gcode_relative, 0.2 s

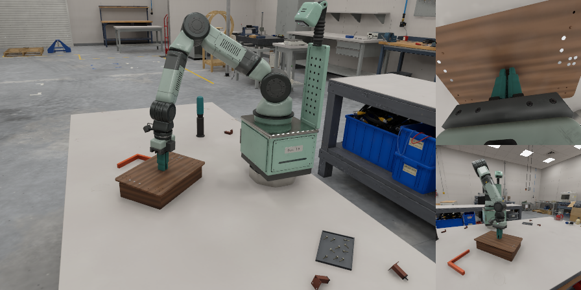R 447 -67 87, 4 -5 -100, -75 -66 0, 7. Camera 673 1123 659, -33 -87 -37, -94 35 1

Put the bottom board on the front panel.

G91 G1 X-0.5 Y0.4 Z-0.4 A0.0 B0.0 C0.0 S0.1
